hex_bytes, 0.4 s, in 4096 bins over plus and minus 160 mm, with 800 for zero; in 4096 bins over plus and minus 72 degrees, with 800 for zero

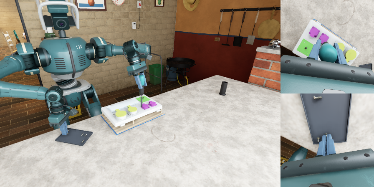R -382 515 640, 0 100 0, -10 0 -100, 2. L 8 335 803, 29 94 -19, -56 0 -83, 34. Base. Camera 530, 0 43 90, 100 1 0

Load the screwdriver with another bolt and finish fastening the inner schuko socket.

80A80476B80682E7D5FFF83D7F776D800800800FF3800800800
